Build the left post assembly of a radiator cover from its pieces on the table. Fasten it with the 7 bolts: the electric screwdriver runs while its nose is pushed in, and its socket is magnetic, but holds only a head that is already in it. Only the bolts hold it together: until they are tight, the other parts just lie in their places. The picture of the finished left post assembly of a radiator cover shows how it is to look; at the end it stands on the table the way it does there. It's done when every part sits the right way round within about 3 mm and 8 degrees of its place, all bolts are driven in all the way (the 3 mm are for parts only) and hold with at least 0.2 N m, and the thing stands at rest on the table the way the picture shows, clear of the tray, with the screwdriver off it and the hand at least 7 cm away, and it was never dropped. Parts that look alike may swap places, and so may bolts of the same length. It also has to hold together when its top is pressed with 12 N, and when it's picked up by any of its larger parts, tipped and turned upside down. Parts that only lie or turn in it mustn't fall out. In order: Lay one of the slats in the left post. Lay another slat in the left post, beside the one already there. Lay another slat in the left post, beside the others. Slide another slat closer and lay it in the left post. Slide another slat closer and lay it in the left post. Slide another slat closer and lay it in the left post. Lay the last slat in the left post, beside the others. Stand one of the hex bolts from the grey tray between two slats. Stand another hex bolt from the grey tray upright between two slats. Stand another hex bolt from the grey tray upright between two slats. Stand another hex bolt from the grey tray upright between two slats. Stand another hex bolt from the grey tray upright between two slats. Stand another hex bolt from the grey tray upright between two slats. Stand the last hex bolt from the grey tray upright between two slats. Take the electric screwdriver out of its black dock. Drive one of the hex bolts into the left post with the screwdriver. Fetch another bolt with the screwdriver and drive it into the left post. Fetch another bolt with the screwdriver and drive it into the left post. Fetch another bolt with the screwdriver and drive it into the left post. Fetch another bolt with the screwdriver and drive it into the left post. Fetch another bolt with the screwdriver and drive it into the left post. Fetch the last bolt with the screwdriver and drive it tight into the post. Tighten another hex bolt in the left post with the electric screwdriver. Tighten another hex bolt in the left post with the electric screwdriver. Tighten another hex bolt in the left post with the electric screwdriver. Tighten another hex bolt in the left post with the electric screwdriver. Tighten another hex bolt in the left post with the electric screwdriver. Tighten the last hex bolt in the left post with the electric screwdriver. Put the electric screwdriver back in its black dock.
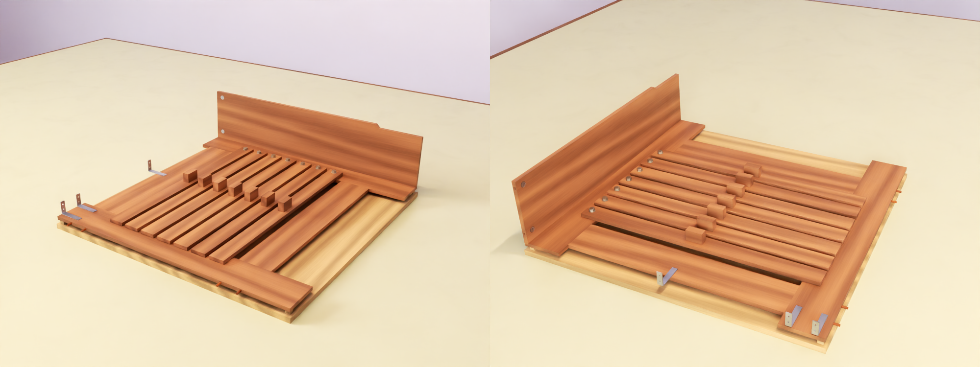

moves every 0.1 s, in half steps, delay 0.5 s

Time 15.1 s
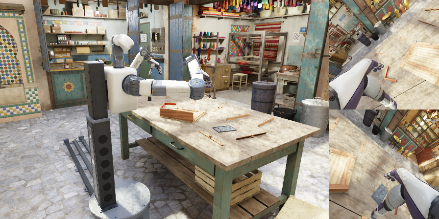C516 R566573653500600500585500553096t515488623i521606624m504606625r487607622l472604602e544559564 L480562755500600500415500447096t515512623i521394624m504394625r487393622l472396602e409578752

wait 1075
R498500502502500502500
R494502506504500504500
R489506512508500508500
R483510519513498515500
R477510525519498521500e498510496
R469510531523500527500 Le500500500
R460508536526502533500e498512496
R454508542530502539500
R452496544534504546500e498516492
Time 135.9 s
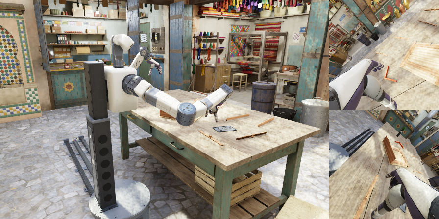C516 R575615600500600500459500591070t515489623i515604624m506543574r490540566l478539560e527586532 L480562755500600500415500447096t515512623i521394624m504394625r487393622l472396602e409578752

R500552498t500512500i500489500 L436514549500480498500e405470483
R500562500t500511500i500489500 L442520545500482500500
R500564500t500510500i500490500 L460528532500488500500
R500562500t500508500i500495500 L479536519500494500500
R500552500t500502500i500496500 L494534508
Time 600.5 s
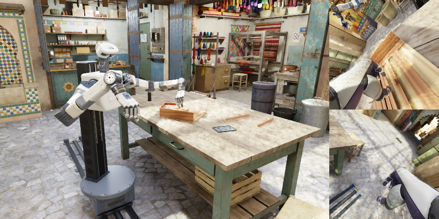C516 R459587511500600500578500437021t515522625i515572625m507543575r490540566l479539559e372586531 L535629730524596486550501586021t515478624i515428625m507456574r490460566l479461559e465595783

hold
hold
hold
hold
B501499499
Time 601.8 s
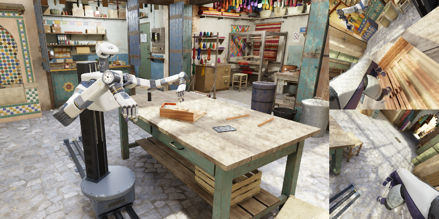C516 R457586507500600499576499435021t515522625i515572625m507543575r490540566l479539559e371586528 L538617724524596484552501585021t515478624i515428625m507456574r490460566l479461559e472592777

L498498502500500500500 B545480461
B535486470
L498498504 B523492481
B509496492
hold
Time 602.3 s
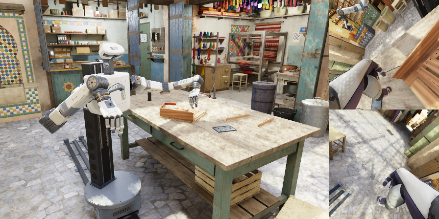C516 R448587474500600500566500425021t515522625i515572625m507543575r490540566l479539559e364586506 L558617678521596482564501577021t515478624i515428625m507456574r490460566l479461559e503592736

hold
hold
hold
hold
hold
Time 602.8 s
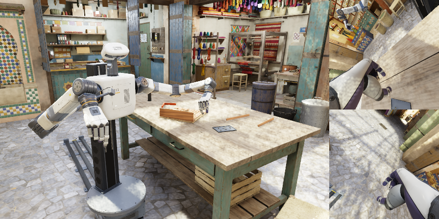C516 R439588450500600500557500418021t515522625i515572625m507543575r490540566l479539559e360586494 L572617640518596480572500569021t515478624i515428625m507456574r490460566l479461559e521592709

hold
hold
hold
hold
hold
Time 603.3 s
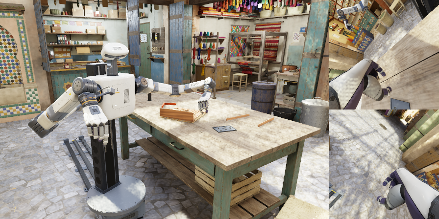C516 R439587451500600500557500418021t515522625i515572625m507543575r490540566l479539559e360586495 L571617641519596480572501569021t515478624i515428625m507456574r490460566l479461559e520592710

hold
hold
hold
L502500502i500499500
L512502509500494500500t500495500i500503500m500500499r500500499
L523506519500486498500t501491499i501508499m500500497r500500497l500500498
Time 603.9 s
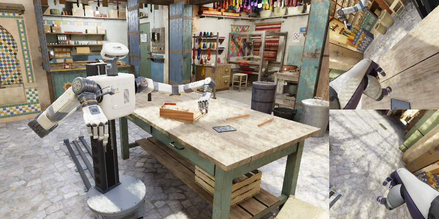C516 R438587451500600500557500418021t515522625i515572625m507543575r490540566l479539559e360586494 L571617641519596480572501569021t515478624i515428625m507456574r490460566l479461559e521592710

L537510532500476498500t501485497i502514497
L546512540500468496500t501487497i502512497m500500497r500500497l501500497
L554514545498464496500t499506501i499495501m500500502r500500502l500500502
L556514545498464496500i498491503r500500502l500500502
L558514547500464496500
L558514547500464496500t500503501m500500502r500500502l500500501
L558514545500464494500r500500501
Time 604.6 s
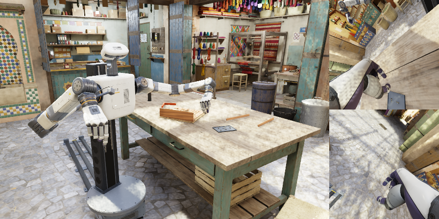C516 R438587451500600500557500418021t515522625i515572625m507543575r490540566l479539559e360586494 L577618646522596482563500578004t516467622i517439623m507456571r490460563l479461558e520591712

L558516545500464494500t500499500i500501500
L558514547500464494500
L558514547500464494500t500498500
L558516547500464494500t500499500e502496500
L556516545500464494500i500501500
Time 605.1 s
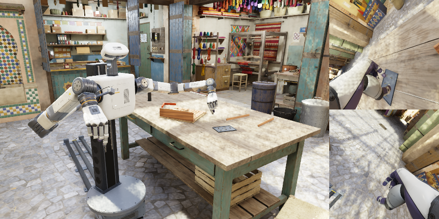C516 R438587451500600500557500418021t515522625i515572625m507543575r490540566l479539559e360586494 L592622658529595490535499594016t515475624i515432625m507457574r490460566l479461559e517588716

L558514545500464494500
L558514545500464494500
L558514545500464494500
L558516545502464494500
L558518545502464494500
